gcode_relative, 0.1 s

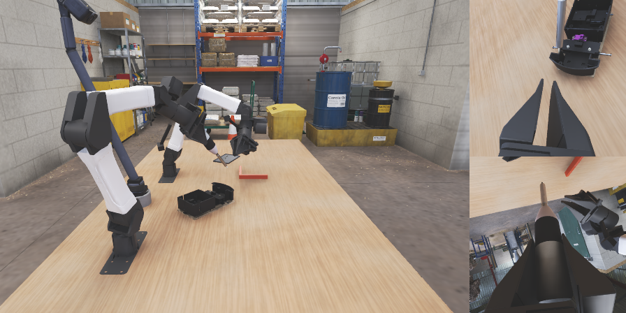R 257 -17 249, 74 43 -52, -42 90 15, 36. L 375 105 167, -10 -80 -59, -74 46 -50, 12. Camera 368 -1014 498, 0 96 -30, 100 -1 -1

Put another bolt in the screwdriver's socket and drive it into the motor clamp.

T1 G91 G1 X-1.3 Y-8.0 Z-4.2 A-2.7 B1.1 C2.0 S26.1
T2 G91 G1 X-1.4 Y-2.3 Z-5.9 A1.7 B-1.5 C-1.4 S15.3
